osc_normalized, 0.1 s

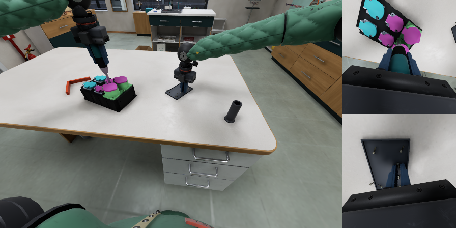R 758 10 15, 0 0 -100, -42 -91 0, 9. L 638 370 219, 0 0 -100, 1 -100 0, 36. Base. Camera 141 13 445, 69 8 -72, 12 -99 0

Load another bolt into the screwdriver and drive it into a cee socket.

[0.000, 0.000, 0.000, 0.000, 0.000, 0.000, 0.83, 0.001, 0.001, 0.015, 0.000, 0.000, 0.000, 0.46, 0.000, 0.000, 0.000]
